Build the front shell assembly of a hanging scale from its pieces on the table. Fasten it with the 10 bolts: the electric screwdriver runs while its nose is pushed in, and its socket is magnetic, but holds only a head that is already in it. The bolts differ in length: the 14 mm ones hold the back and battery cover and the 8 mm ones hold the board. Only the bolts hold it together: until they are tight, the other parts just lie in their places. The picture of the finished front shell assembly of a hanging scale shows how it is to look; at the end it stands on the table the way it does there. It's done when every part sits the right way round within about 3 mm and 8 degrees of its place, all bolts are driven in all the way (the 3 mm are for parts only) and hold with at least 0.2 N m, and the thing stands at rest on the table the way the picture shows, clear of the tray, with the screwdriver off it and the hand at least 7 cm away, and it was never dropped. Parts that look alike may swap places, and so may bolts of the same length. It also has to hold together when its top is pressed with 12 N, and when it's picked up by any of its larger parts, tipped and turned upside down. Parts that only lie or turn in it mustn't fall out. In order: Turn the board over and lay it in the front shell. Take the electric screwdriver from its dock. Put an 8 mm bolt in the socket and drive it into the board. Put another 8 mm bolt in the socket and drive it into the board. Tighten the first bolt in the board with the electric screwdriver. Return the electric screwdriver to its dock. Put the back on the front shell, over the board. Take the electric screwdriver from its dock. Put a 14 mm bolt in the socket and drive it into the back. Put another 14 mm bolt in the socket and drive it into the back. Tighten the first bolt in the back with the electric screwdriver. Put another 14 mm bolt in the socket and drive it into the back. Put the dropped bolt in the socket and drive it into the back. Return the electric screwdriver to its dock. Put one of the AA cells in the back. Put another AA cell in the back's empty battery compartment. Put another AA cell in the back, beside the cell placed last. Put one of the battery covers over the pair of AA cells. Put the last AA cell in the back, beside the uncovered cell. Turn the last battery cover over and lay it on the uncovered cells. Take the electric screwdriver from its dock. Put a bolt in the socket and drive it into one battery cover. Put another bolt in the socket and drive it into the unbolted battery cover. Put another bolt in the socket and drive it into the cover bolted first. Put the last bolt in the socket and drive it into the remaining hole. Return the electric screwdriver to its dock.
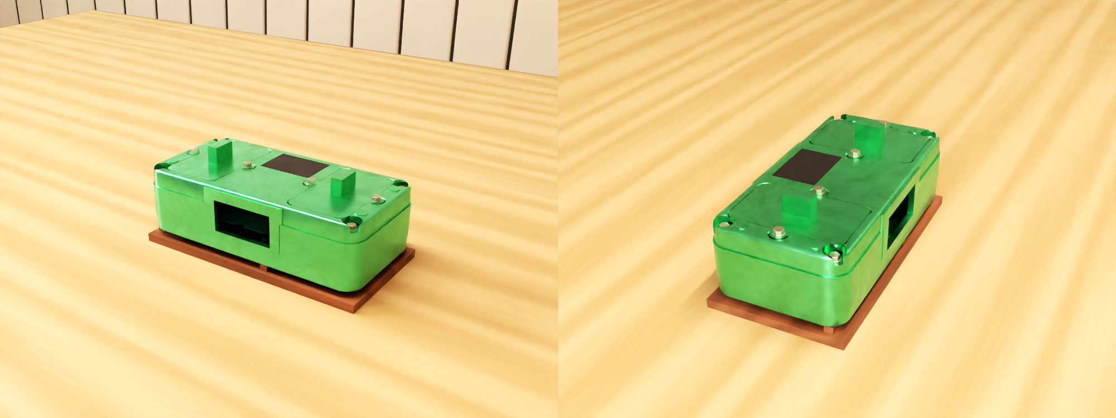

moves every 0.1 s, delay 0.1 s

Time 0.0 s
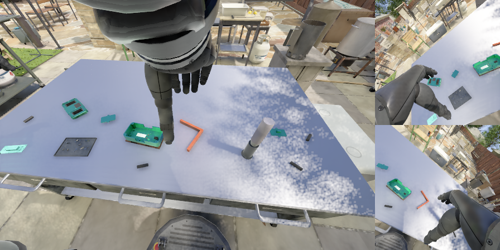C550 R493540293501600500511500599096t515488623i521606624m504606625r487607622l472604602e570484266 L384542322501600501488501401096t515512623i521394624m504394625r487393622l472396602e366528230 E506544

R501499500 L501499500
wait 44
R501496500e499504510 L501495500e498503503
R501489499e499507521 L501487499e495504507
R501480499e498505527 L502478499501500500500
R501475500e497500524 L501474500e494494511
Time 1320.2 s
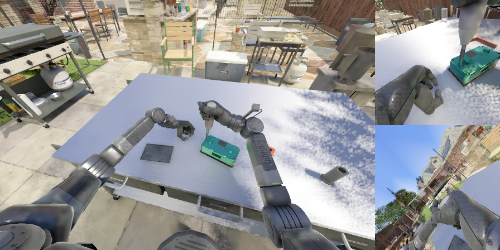C545 R508585353404491475477482596000t537565602i519534574m505533573r492528570l479527569e565617267 L501641366537586465431500428001t517465606i518441608m507457574r490460566l479461560e422606302 E514541

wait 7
Rr498514479
hold
hold
hold
hold
hold
Rt496509495
hold
Rm499510481
R501501498
R501504498
R501506499500500500500t497509494
R501506500
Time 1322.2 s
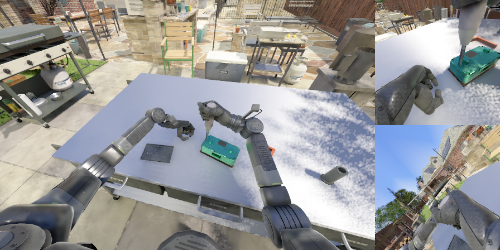C545 R507585353404492475477482596000t537565602i519534574m505533573r491528570l479527569e565617268 L501641366537586465431501428001t517465606i518441608m507457574r490460566l479461560e422606302 E514541

hold
R500504499500500501500
R501504499
hold
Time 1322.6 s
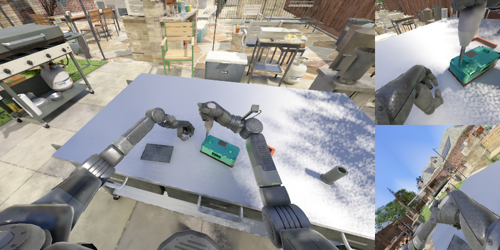C545 R507586353403491475477482596000t537565602i519534574m505533573r491528570l479527569e565617268 L501641366537586465431501428001t517465606i518441608m507457574r490460566l479461560e422606303 E514541

hold
hold
R501504500l499511478
hold
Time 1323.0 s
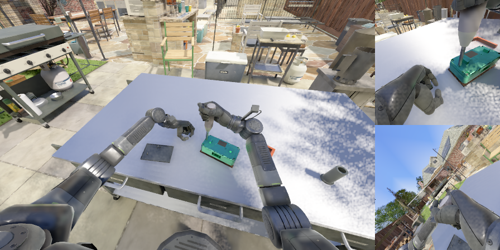C545 R507586353403491475477482596000t537565602i519534574m505533573r491528570l479527569e565617268 L501641366537586465431500428001t517465606i518441608m507457574r490460566l479461560e422606303 E514541

hold
hold
hold
hold
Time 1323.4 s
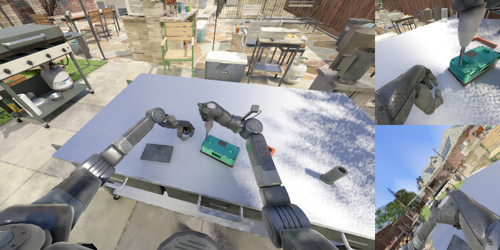C545 R507586353403491475477482596000t537565602i519534574m505533573r491528570l479527569e565617268 L501641366537586465431501428001t517465606i518441608m507457574r490460566l479461560e422606303 E514541

hold
Rl499512478
hold
Rr498514480
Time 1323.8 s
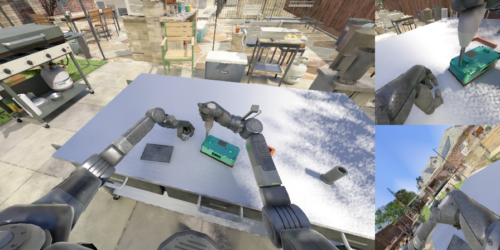C545 R507586353403491475477482596000t537565602i519534574m505533573r491528570l479527569e565617268 L501641366537586465431501428001t517465606i518441608m507457574r490460566l479461560e422606303 E514541

hold
hold
hold
Rl500512478e483504498
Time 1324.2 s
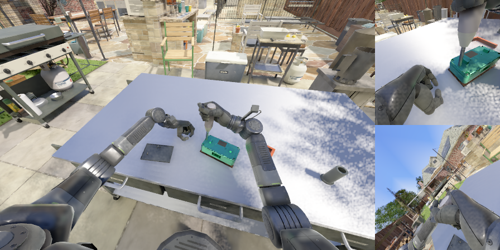C545 R508586353403491475477482596000t537565602i519534574m505533573r491528570l479527569e565617268 L501641366537586465431501428001t517465606i518441608m507457574r490460566l479461560e422606303 E514541

hold
R500504499
hold
hold
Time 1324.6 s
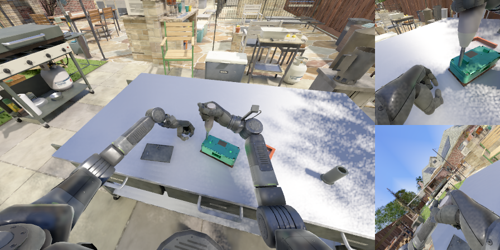C545 R508586353403491475477482596000t537565602i519534574m505533573r491528570l479527569e561617268 L501641366537586465431501428001t517465606i518441608m507457574r490460566l479461560e422606303 E514541

hold
R501504499
hold
Rm499510482
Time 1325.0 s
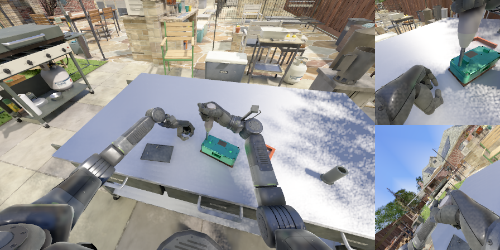C545 R507586353403491475477482596000t537565602i519534574m505533573r491528570l479527569e561617268 L501641366537586465431501428001t517465606i518441608m507457574r490460566l479461560e422606303 E514541

hold
hold
Rr498514479l499512478
hold
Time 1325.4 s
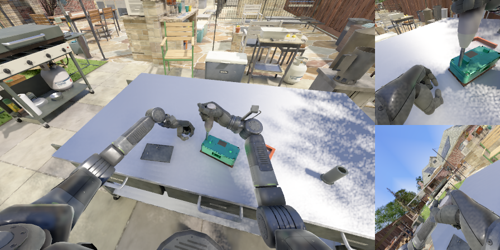C545 R507587353403491475477482596000t537565602i519534574m505533573r491528570l479527569e561618268 L501641366537586465431501428001t517465606i518441608m507457574r490460566l479461560e422606303 E514541

R501504499
hold
hold
hold
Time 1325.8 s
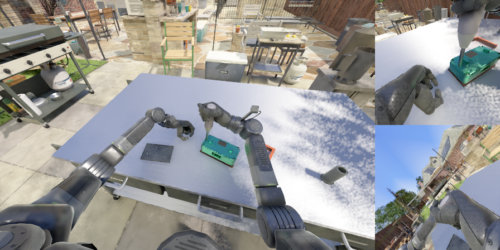C545 R507587353403491475477482596000t537565602i519534574m505533573r491528570l479527569e561618268 L501641366537586465431501428001t517465606i518441608m507457574r490460566l479461560e422606303 E514541

hold
hold
hold
R501504499
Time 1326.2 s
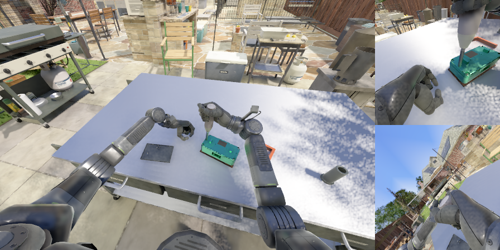C545 R507587353403491475477482596000t537565602i519534574m505533573r491528570l479527569e561618268 L501641366537586465431501428001t517465606i518441608m507457574r490460566l479461560e422606303 E514541

hold
hold
Rm500509481
hold
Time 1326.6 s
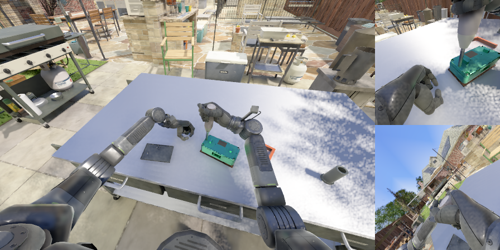C545 R507587353403491475477482596000t537565602i519534574m505533573r491528570l479527569e561618268 L501641366537586465431501428001t517465606i518441608m507457574r490460566l479461560e422606303 E514541

hold
Rt497508495i501511481
R501504499
hold
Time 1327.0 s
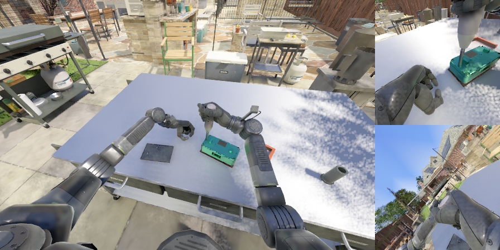C545 R507587353404491475477482596000t537565602i519534574m506533573r491528570l479527569e561617268 L501641366537586465431501428001t517465606i518441608m507457574r490460566l479461560e422606303 E514541

hold
hold
hold
hold
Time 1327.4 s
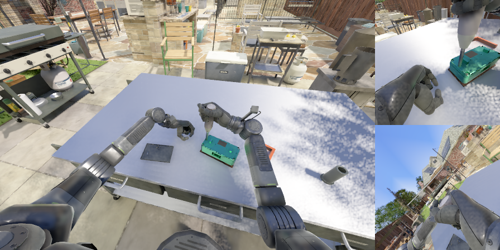C545 R507587353403492475477482596000t537565602i519534574m506533573r491528570l479527569e561618268 L501641366537586465431501428001t517465606i518441608m507457574r490460566l479461560e422606303 E514541

hold
Re484502498
hold
hold
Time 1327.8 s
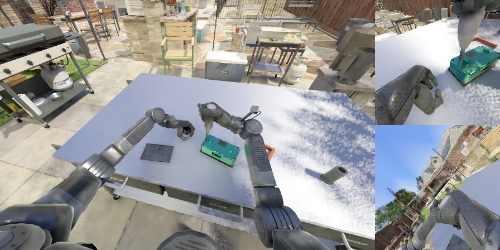C545 R507587353403492475477482596000t537565602i519534574m506533573r491528570l479527569e559618268 L501641366537586465431501428001t517465606i518441608m507457574r490460566l479461560e422606303 E514541

R501502499m499510482e502500499
R501500499500500500500
R502499496502500500500r498514480e507501498
R503499493504500501500i502511480e508503495
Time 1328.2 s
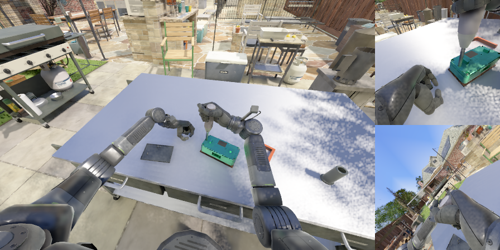C545 R507587353403492475477482596000t537565602i519534574m505533573r491528570l479527569e558618268 L501641366537586465431501428001t517465606i518441608m507457574r490460566l479461560e422606303 E514541

R505500486508500502500e510506490
R506502481512500503500e509509487
R507503477514500503500e510510484
R507504476515500503500e510510484
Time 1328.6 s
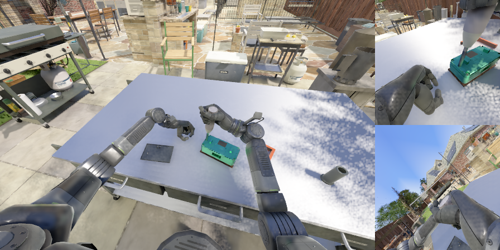C545 R509587347404492474478470593000t537565602i519534573m505533573r491528570l479527569e561620264 L501641366537586465431501428001t517465606i518441608m507457574r490460566l479461560e422606302 E514541

R507505477515499503500e509508485
R507505477514499503500e509507486
R506504482511500502500e508505489
R504503488508500502500e507503493
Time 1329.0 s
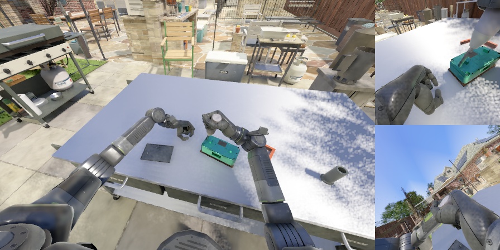C545 R511589338404493473479453586000t537565602i519534573m505533573r491528570l479527569e565624258 L501641366537586465431500428001t517465606i518441608m507457574r490460566l479461560e422606302 E514541

R503501493
hold
hold
R501500499501500499500
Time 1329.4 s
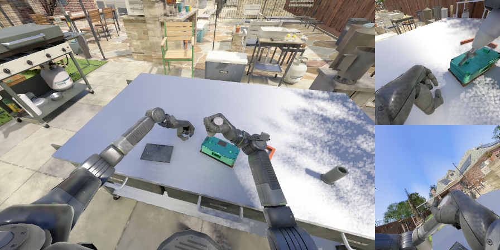C545 R511589336404493472480448583000t537565602i519534573m505533573r491528570l479527569e567624256 L501641366537586465431500428001t517465606i518441608m507457574r490460566l479461560e422606302 E514541

hold
hold
R501499500
hold
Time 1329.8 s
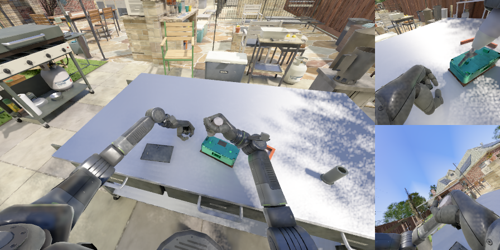C545 R511589336404493472480448583000t537565602i519534573m505533573r491528570l479527569e567624256 L501641366537586465431501428001t517465606i518441608m507457574r490460566l479461560e422606303 E514541

hold
Rl498512478
hold
Re504498501
Re507497501
R501498499e509497501
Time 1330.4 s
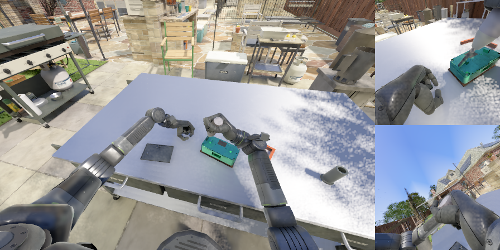C545 R511589336404493473480448583000t537565602i519534573m505533573r491528570l479527569e567624256 L501641366537586465431501428001t517465606i518441608m507457574r490460566l479461560e422606303 E514541

Rm500509481l499512478e509498501
R501497499e509498501
Re509497501
R501496498
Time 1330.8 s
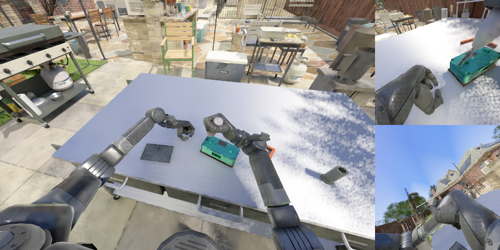C545 R511589336404493473480448583000t537565602i519534573m506533573r491528570l479527569e570624256 L501641366537586465431500428001t517465606i518441608m507457574r490460566l479461560e422606302 E514541

Rl500512478e508497501
Ri502511481
R501497498
hold
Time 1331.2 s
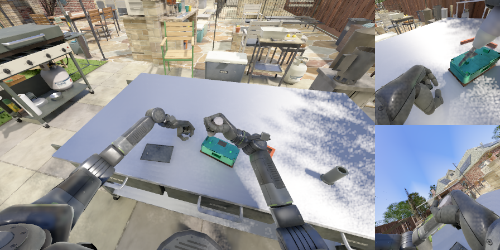C545 R511589336404493473480448583000t537565602i519534574m506533573r491528570l479527569e573623256 L501641366537586465431500428001t517465606i518441608m507457574r490460566l479461560e422606302 E514541

R501496499m499510481
hold
hold
Rr499514480
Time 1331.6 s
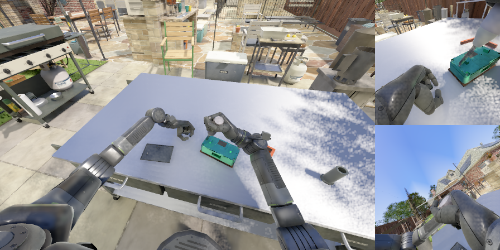C545 R512588336404493473480448583000t537565602i519534573m506533573r491528570l479527569e573623256 L501641366537586465431500428001t517465606i518441608m507457574r490460566l479461560e422606302 E514541

hold
hold
hold
hold
Rl499512479
hold
Rr498514480
hold
hold
hold
hold
hold
hold
hold
hold
hold
hold
hold
hold
hold
hold
hold
hold
hold
hold
hold
hold
Ri501511480
hold
Rm500510482
hold
hold
hold
Ri502511480
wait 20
Lt500502500i500499500
R500494497 L498499499501501501500t500505500i499495500
R501488495m499509481 L495499498502502502500
R502478498498500499500 L489499497504504503500
R505468506495501498500 L482499495505506505500
R507459516491502498500 L473500493507508507500
